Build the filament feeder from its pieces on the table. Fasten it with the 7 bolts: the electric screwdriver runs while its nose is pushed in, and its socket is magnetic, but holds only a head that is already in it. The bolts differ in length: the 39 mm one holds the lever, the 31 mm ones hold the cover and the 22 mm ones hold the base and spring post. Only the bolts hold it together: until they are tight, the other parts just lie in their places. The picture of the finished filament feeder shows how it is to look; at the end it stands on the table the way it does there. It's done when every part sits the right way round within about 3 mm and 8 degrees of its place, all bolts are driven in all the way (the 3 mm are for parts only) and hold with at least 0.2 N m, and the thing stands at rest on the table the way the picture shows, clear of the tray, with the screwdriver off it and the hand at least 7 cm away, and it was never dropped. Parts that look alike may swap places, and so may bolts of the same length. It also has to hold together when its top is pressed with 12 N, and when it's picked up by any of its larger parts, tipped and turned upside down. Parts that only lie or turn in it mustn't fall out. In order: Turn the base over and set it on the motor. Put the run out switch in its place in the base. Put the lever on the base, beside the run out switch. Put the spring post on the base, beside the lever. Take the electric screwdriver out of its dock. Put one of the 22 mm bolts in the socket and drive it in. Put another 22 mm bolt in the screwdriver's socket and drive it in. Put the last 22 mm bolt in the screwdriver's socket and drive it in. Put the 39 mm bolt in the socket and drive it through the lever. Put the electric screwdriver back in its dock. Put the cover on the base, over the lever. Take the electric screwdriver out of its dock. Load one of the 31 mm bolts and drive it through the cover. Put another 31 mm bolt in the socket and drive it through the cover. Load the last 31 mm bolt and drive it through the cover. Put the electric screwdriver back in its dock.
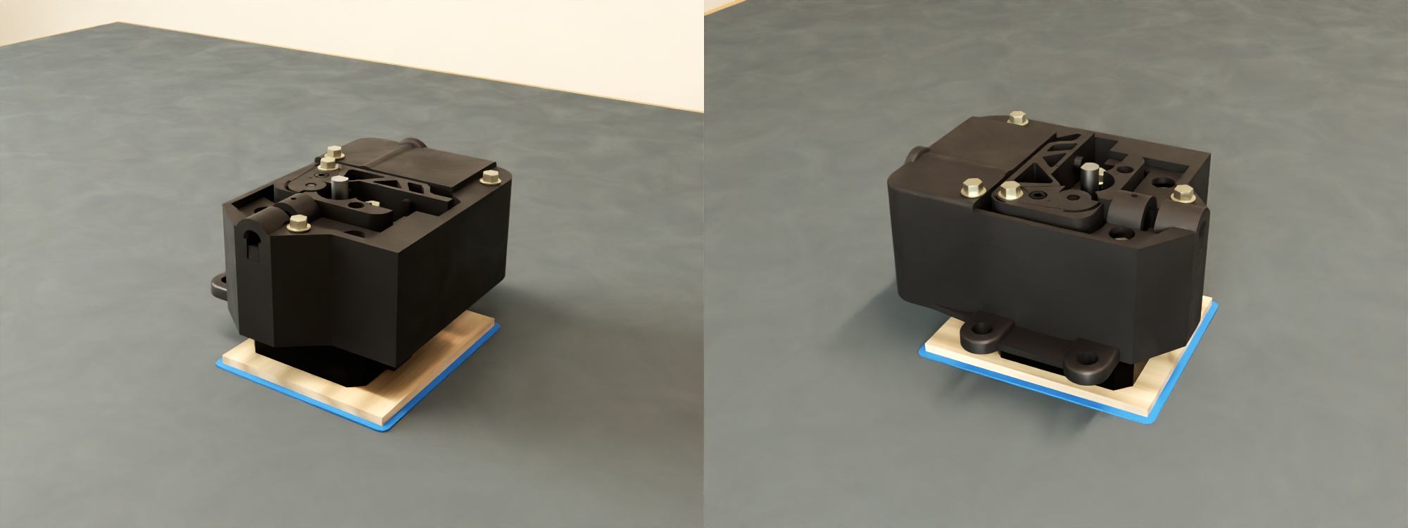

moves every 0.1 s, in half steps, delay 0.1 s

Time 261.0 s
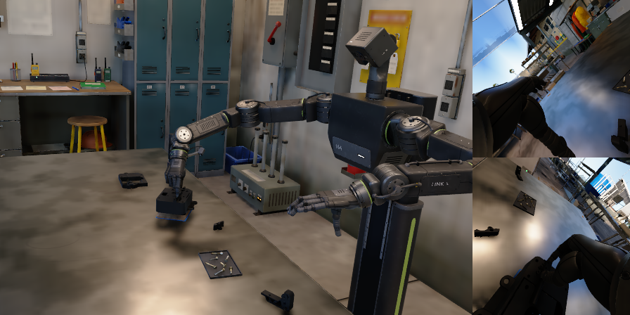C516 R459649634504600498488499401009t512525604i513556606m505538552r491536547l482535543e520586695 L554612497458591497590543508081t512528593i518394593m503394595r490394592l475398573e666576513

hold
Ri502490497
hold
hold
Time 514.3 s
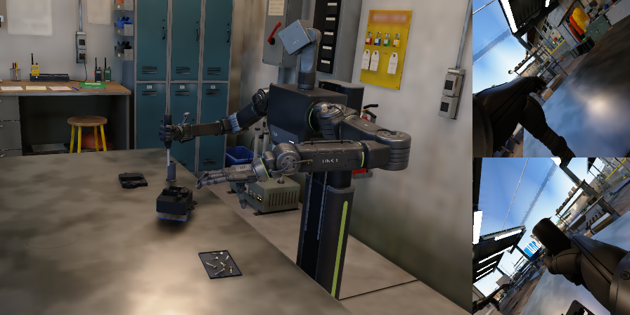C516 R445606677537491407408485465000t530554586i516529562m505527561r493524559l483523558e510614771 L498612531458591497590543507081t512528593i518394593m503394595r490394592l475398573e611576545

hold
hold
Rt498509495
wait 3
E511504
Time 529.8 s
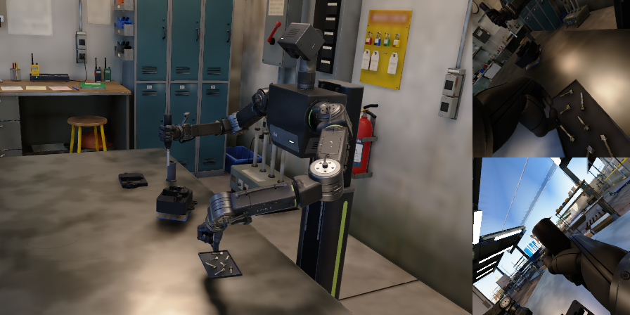C516 R445606677536491407408485465000t530554586i516529562m505528561r493524559l483523558e511613771 L495666560499600501534502406001t515471590i516451592m505464562r492466555l482467550e571600548

L500534504498504499500
L502516501
Rl498512482
hold
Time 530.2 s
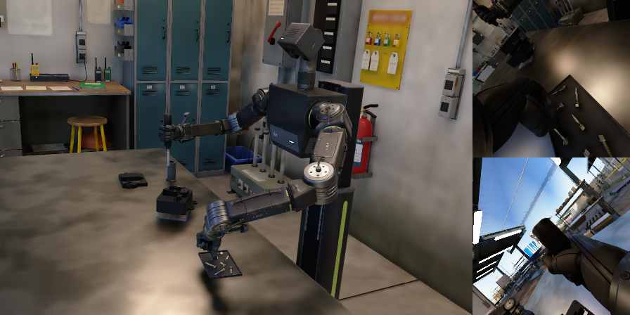C516 R445606677536491407408485465000t530554586i516529562m505528561r493524559l483523558e511613771 L495672561500600500531500405001t515471590i516451592m505464562r492466555l482467550e567604550

hold
hold
Rr498512481l498511481
hold
hold
hold
hold
hold
hold
hold
hold
hold
Rr499512481
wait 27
Rl498512482
hold
hold
hold
hold
hold
hold
hold
hold
hold
hold
hold
hold
L502502501500494500500
L502506501500492500500
L503510499500492500500
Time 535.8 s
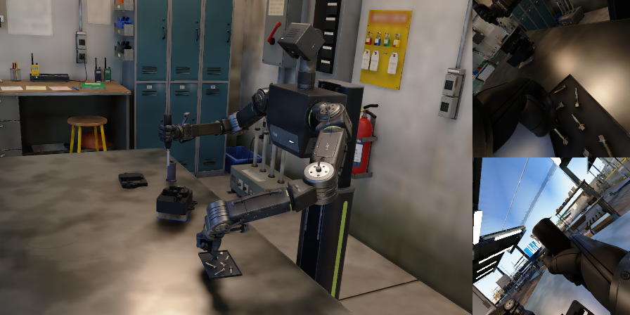C516 R445606677537491407408485465000t530554586i516529562m505528561r493524559l483523558e511613771 L495672561500600500533500406001t515471590i516451592m505464562r492466555l482467550e567604550

L503512499
L502512501
L502512501
L502510501
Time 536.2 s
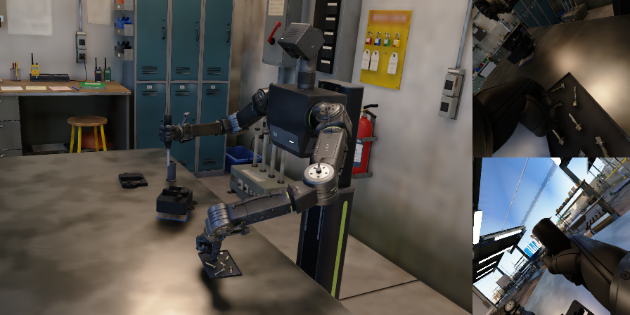C516 R445606677536491407408485465000t530554586i516529562m505528561r493524559l483523558e511613771 L495674561500600500535500406001t515471590i516451592m505464562r492466555l482467550e568605550

Rm499510484 L502508501
Rl497511482 L502506501
L502504501
L502502501
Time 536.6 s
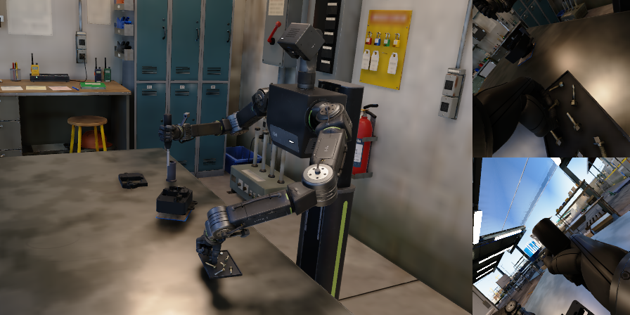C516 R445606677537491407408485465000t530554586i516529562m504528561r493524559l483523558e511613771 L495676561500600500535500406001t515471590i516451592m505464562r492466555l482467550e567605551

L502502501
hold
Rl498512482 L502502501i499500501
L502498501i499499501
hold
Rm500510484
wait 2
Li499499501
Rr499512482
Rl498512482
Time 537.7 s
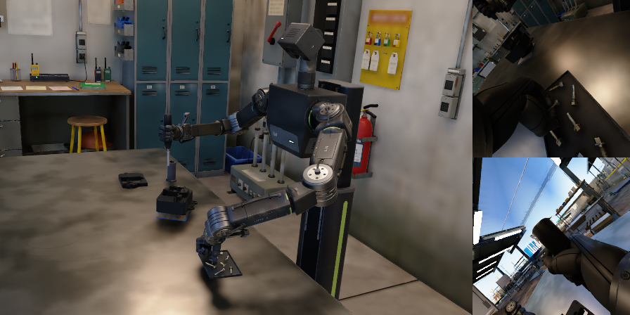C516 R445606677537491407408485465000t530554586i516529562m504528561r493524559l483523558e511614771 L494676561500600500535500406001t515471590i515451592m505464562r492466555l482467550e567606551

hold
Lt500498500i500501500
Lt500497499i500503499
Lt500493497i501507497m500500498r500500498l500500498
L502500501t501489494i502511494m500500497
L502500501t502485491i503514491r500500497l501500498
Lt502487492m500500497l501499498
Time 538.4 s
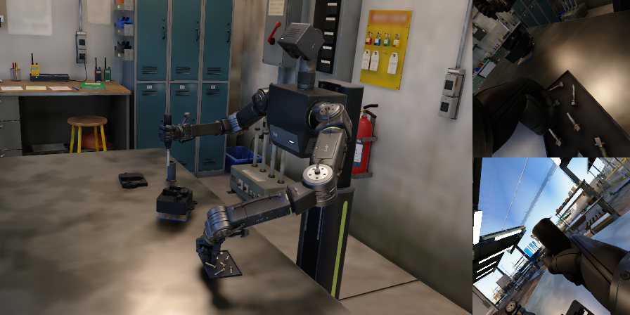C516 R445606677536491407408485465000t530554586i516529562m504528561r493524559l483523558e511614771 L494676561500600500535500406000t515466589i517455590m505464560r492466554l482467548e567606551

Lt503487492r500500498
L503502499t503487493m500500497r500500498l500500498
Lr500500498l500500498
Lm500500497r500500498
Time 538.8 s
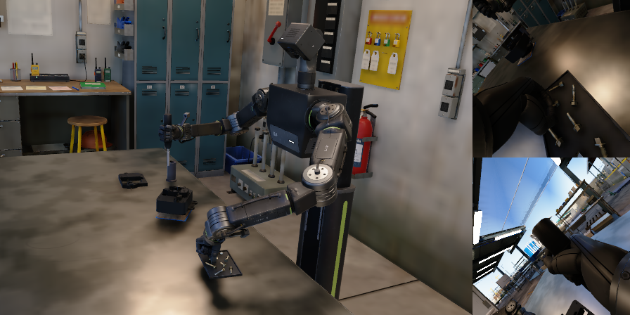C516 R445606677537491407408485465000t530554586i516529562m504528561r493524559l483523558e511613771 L494676561500600500535500406000t514466588i516455590m505464557r492466551l482467546e567606551

L502500501r500500498l500500498
Lm500500498r500500498
Lm500499498r500499498l500499498
Rm500510484r498512481
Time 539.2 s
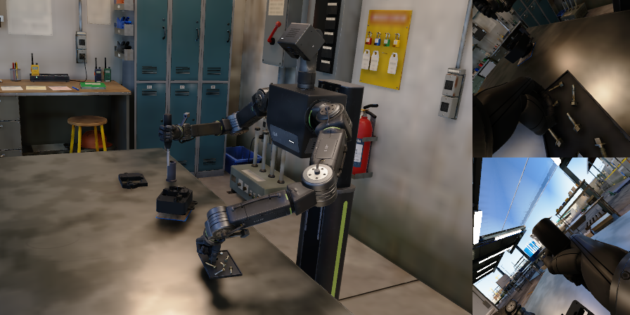C516 R445606677537491407408485465000t530554586i516529562m504528561r493524559l483523558e511614771 L494676561500600500535500406000t514466588i516455590m505463554r492466548l482466544e567606551

Lt504487493m500499499
Lr499499499l500499500
hold
hold
Lr500499500
Le508548524
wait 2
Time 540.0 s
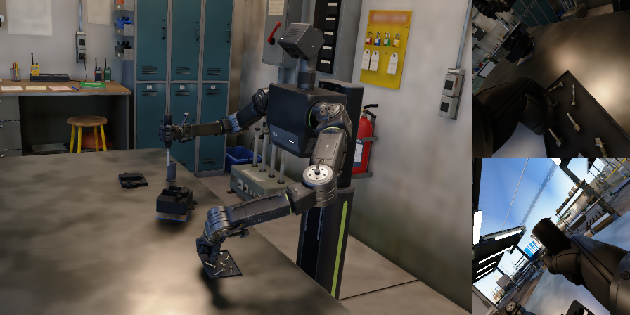C516 R445606677537491407408485465000t530554586i516529562m505528561r492524559l483523558e511613771 L494676562500600500535500406000t514466589i516455590m505462553r491464547l482465543e567607552

hold
hold
hold
hold
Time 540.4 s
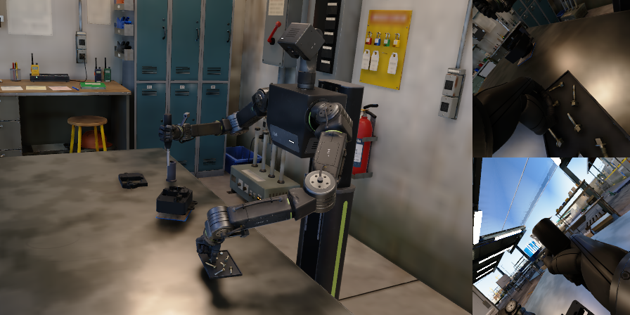C516 R445606677536491407408485465000t530554586i516529562m505528561r492524559l483523558e511613771 L494676562500600500535500406000t514466589i516455590m505462553r492464547l482465543e568612554

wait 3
Rr499512482
Lt504487493
hold
L503492499
L501478498
L499466502504496500500
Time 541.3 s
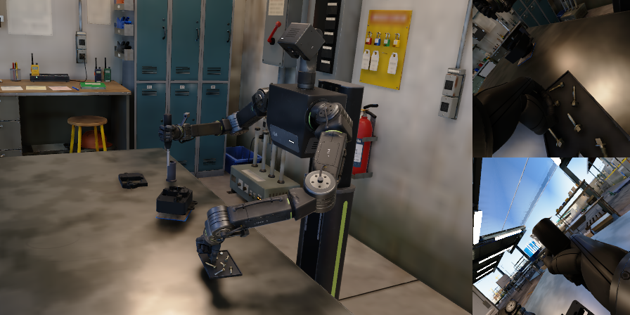C516 R445606677537491407408485465000t530554586i516529562m505528561r493524559l483523558e511613771 L494675561500600500535500406000t514465589i516455591m505462553r492464547l482465543e568611554

L494460508511492496500i503513491e494480490
L491462514521486493500t504487492e484476492
L488468516530482488500e475478497
L484474519536478486500
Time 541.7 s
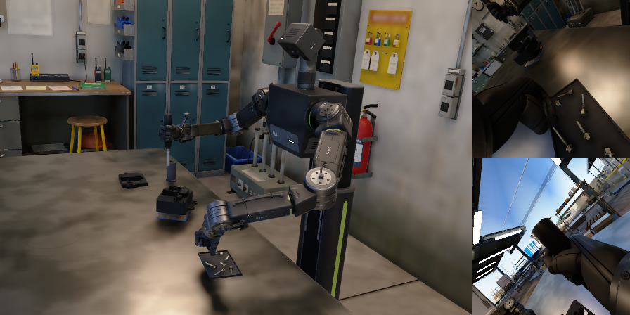C516 R445606677536491407408485465000t530554586i516529562m505528561r493524559l483523558e511613771 L493669563502600508540506409000t515466589i516455591m505462553r492464547l482465543e568609552

Rl497511482 L484478519538476485500e472496507
Rr499512481 L483480521538474485500
L484480519538474485500
L484480519538474485500
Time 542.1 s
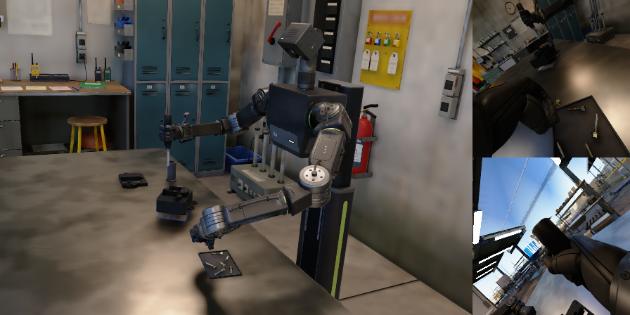C516 R445606677536491407408485465000t530554586i516529562m505528561r493524559l483523558e511613771 L490666567508595530554521418000t516466589i516455591m505462553r492464547l482465543e564607553

Rl498512482 L483482521538474485500
L483482521538474485500
L484484523538476485500
Rt499509494 L485484522538476485500e487514514
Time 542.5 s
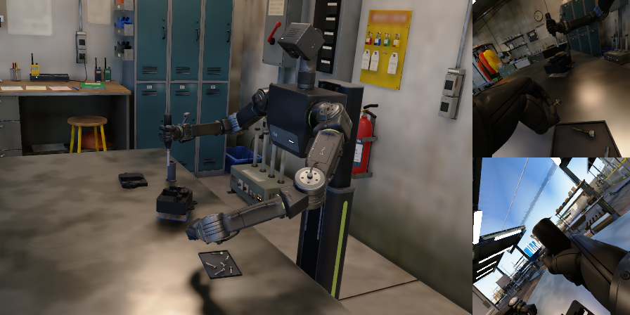C516 R445606677536491407408485465000t530554586i516529562m505528561r493524559l483523558e511613771 L487662571510585552567532433000t516466589i516455591m505462553r492464547l482465543e561610555

Ri502508480 L484484523538476485500
R509494486502498501500 L483484521538474485500
R517486464502494501500e487518480 L483484521538474485500
R528478433502488501500e477530465 L485484522538474485500
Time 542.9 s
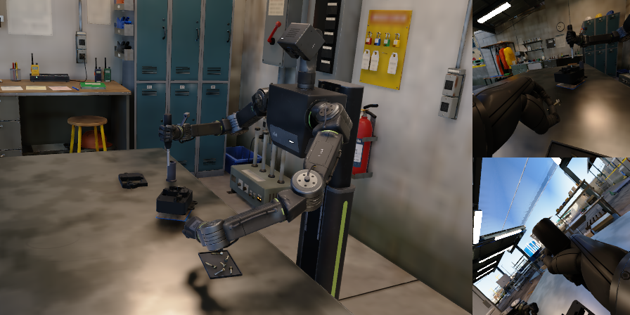C516 R445606677537491407408485465000t531554586i517529562m505528561r493524559l483523558e510613770 L484659575509573568577538449000t516466589i516455591m505462553r492464547l482465543e560612557

R535472406500484500500e467538449 L485484522538474485500
R542466389500482500500i501508480e455534441 L487484523538474485500
R549462381502480501500 L485484522540474486500
R552460379502480501500 L486484524540474486500e518534518
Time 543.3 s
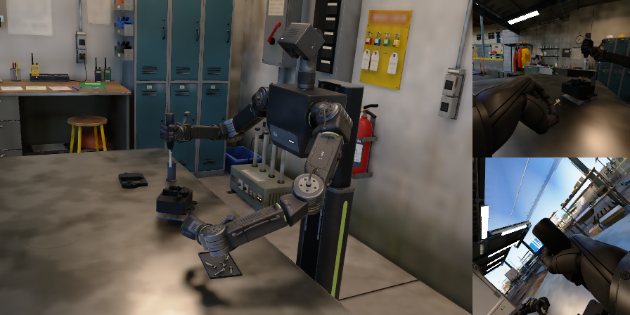C516 R450602663544491411411485457000t531554586i517529562m505528561r493524559l483523558e506619763 L481656579503555583587539470000t517466589i516455591m505462553r492464547l482465543e562616559

R550458378502480501500r498512482 L486482524540476486500t501487492e522540524
R549460377502480501500 L488482525538476485500e526546528
R546462378502480501500i500508481l498512481 L488484525538476485500e528548534
R546464378502480501500t497509494 L488484525538474485500e530550539
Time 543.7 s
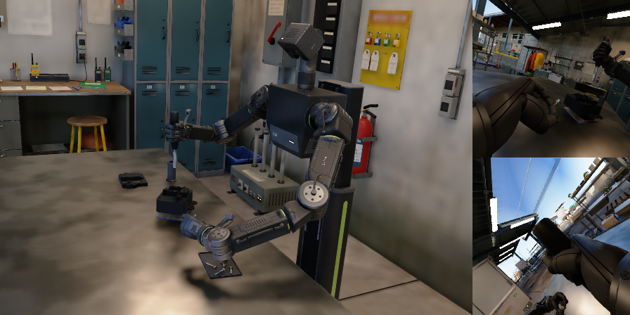C516 R460595640556490418418485445000t531554586i517529561m505528561r493524559l483523558e494620752 L477652584493532594594535495000t517466589i516455591m505462553r492464547l482465543e566622562

R548466379502480501500 L488486525538474485500e531550542
R549468377502480501500 L488484525538474485500e530552548
R549468375504480502500 L487484527538474485500
R548466374504482502500 L487484527540474486500e529542545
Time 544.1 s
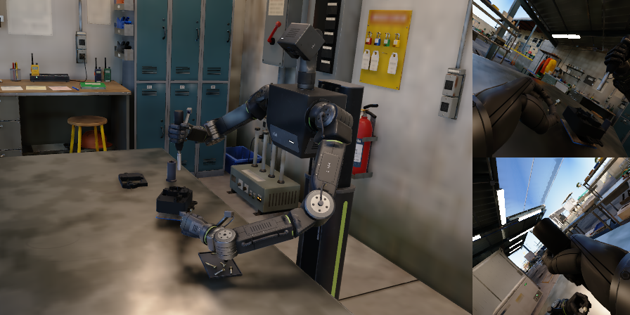C516 R468590619566490426425485435000t530554586i516529561m505528561r493524559l483523557e483618737 L474649588481512597596525515000t516466589i516455591m505462553r492464547l482465543e571630569

R549466375504482502500 L486484529541474484500e527540549
R551466376502482501500 L486484529538474485500
R551464380502480501500 L489482528538476485500
R543472397502484501500l498512482 L490484524533478487500
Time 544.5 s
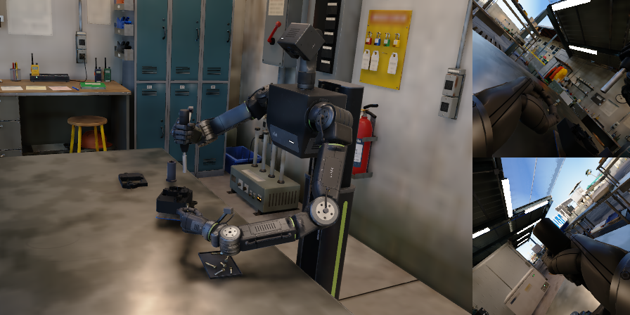C516 R475585601573490433432485428000t530554586i516529561m505528561r493524559l483523557e476614717 L471647592469495595594513532000t516466589i516455591m505462553r492464547l482465543e576637576

R532486420502488501500 L492488521527482491500
R520498450i501508481 L495492515517488493500
R510502476501496503500
R506500492e499496488
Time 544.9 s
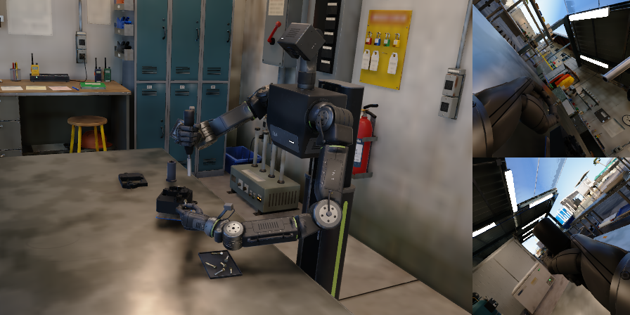C516 R481582586579490440439486422000t530554586i516529561m505528561r493523559l483523557e476612701 L469644595457482589590500543000t516466589i516455591m505462553r492464547l482465543e580640581

L503498504502498501500
hold
R501498503
hold
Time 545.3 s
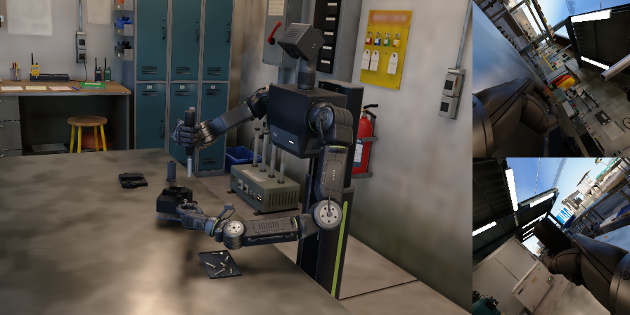C516 R481583585580491440439485422000t530554586i516529561m505528561r493523559l483523557e476612699 L469644595457480588590499544000t516466589i516455591m505462553r492464547l482465543e581641581

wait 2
Lt500487492
hold
Rr499513482
hold
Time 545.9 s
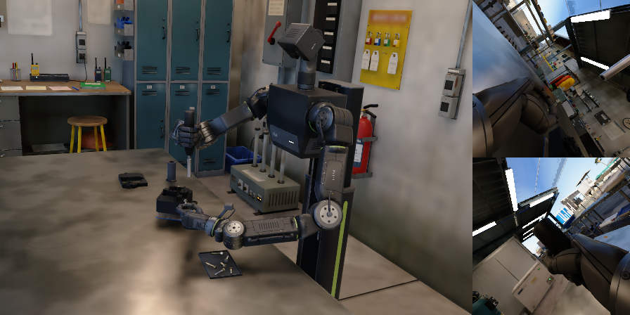C516 R481583585579491440439485422000t530554586i516529561m505528561r493523559l483523557e476612699 L469644595457480588590499544000t516466589i516455591m505462553r492464547l482465543e581641582

hold
hold
hold
hold
Ri502508481
hold
hold
hold
hold
Ri501508481
hold
Rm499511484
Rl497511482
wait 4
Lt500487491
Rl498512483
hold
hold
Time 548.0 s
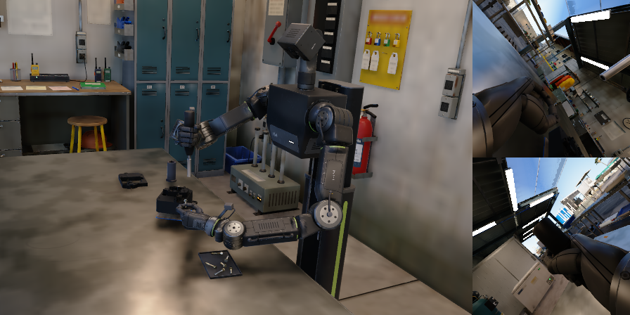C516 R481583585579491440439485422000t531554586i517529561m504528561r493524559l482523557e476612699 L469644595457480588590499544000t516466589i516455591m505462553r492464547l482465543e581641582

Rl498512482
hold
Rm500511484
hold
hold
hold
hold
Ri500508481
Rr498512483
hold
hold
hold
hold
Ri501508481
hold
hold
hold
Rl498511482
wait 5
Rm500511485
hold
Ri502508481
hold
Rr499513483l498511481
hold
hold
hold
hold
Ri501508481
hold
hold
Rl499512482
hold
hold
hold
Rl498511482
hold
hold
hold
Rm500510484
Lt500487491
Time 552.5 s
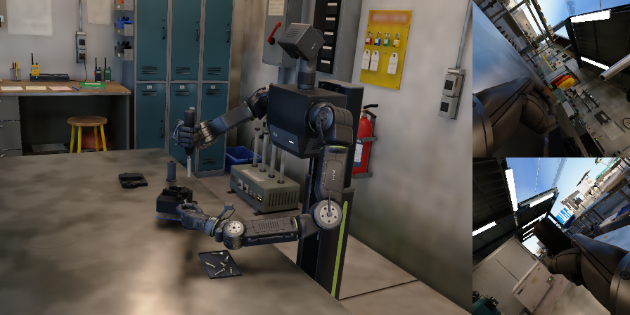C516 R481583585579491440439485422000t531554586i517529561m505528561r493524559l483523557e476612699 L469644595457480588590499544000t516466589i516455591m505462553r492464547l482465543e581641582

hold
hold
hold
hold
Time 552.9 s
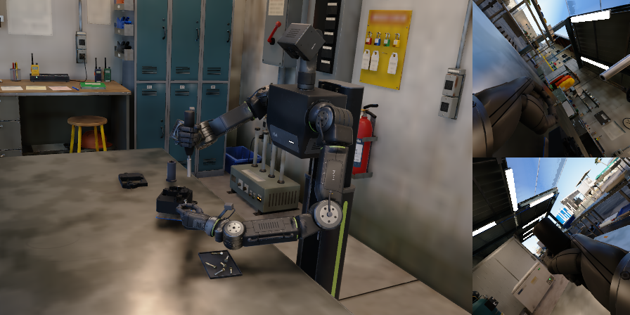C516 R481583585579491440439485422000t531554586i517529561m505528561r493524559l483523557e476612699 L469644595457480588590499544000t515466589i516455591m505462553r492464547l482465543e581641582

hold
Li503514490
hold
hold
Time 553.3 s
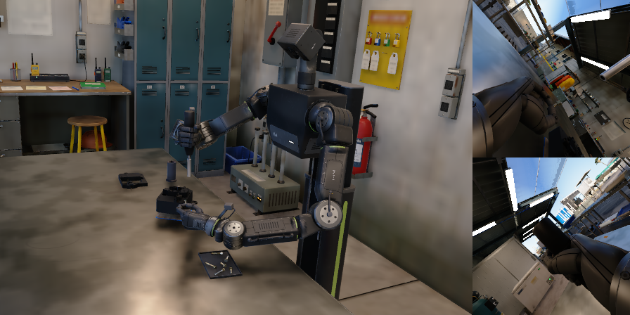C516 R481583585579491440439485422000t531554586i517529561m505528561r493524559l483523557e476612699 L469644595457480588590499544000t514465589i516455591m505462553r492464547l482465543e581641582

hold
Rl498511482
hold
Ri500508481
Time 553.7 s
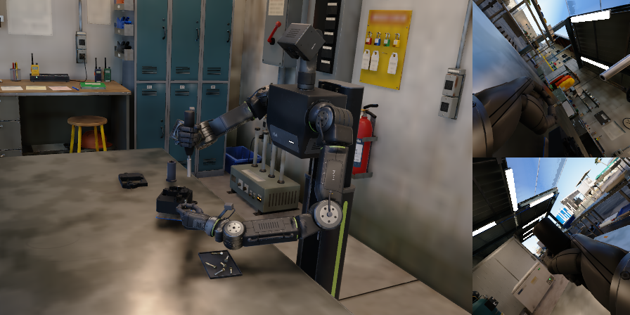C516 R481583585579491440439485422000t531554586i517529561m505528561r493524559l483523557e476612699 L469644595457480588590499544000t514465589i516455591m505462553r492464547l482465543e581641582

hold
Rr498512483
hold
hold
Rm499510484
